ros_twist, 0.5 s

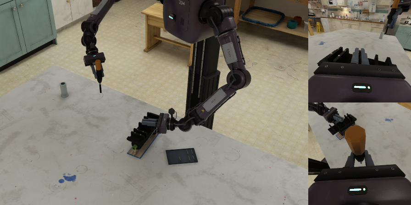R 487 -221 238, 20 74 -64, 97 -26 0, 28. L 450 136 126, 65 -75 -7, -76 -65 -2, 6. Base. Camera 1302 1258 1332, -50 -62 -61, -78 62 1

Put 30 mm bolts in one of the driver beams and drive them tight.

right_twist: {linear: {x: 0.000, y: 0.000, z: 0.000}, angular: {x: 0.00, y: 0.00, z: 0.00}}
right_gripper: {position: 0.000}
left_twist: {linear: {x: 0.000, y: 0.000, z: 0.000}, angular: {x: 0.00, y: 0.00, z: 0.00}}
left_gripper: {position: 0.012}
cmd_vel: {linear: {x: 0.000, y: 0.000}, angular: {z: 0.000}}
